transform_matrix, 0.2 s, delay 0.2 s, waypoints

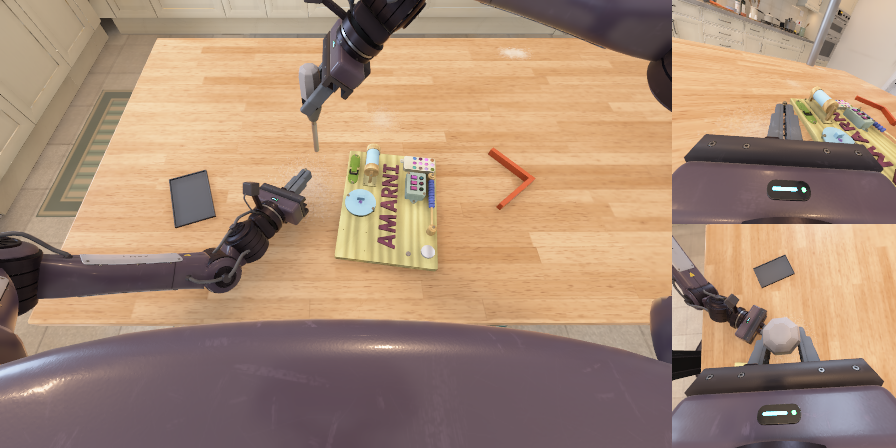R 567 48 270, 0 60 -80, 100 0 0, 34. L 546 72 74, 86 -50 -12, -47 -86 19, 2. Base. Head 0 62. Camera 121 1 642, 46 0 -89, 0 -100 0
right matrix: -0.001 1.000 0.001 0.567 0.797 0.000 0.604 0.048 0.604 0.001 -0.797 0.270; gripper: 0.034
left matrix: 0.197 -0.470 0.860 0.546 0.110 -0.861 -0.496 0.072 0.974 0.192 -0.118 0.074; gripper: 0.002
base: 0.000 0.000 0.000
head: -0.001 1.082

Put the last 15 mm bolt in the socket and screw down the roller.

right matrix: 0.004 1.000 -0.005 0.567 0.799 0.000 0.601 0.048 0.601 -0.006 -0.799 0.271; gripper: 0.000
left matrix: -0.005 -0.499 0.867 0.547 0.005 -0.867 -0.499 0.052 1.000 0.001 0.007 0.077; gripper: 0.000
head: 0.000 1.080
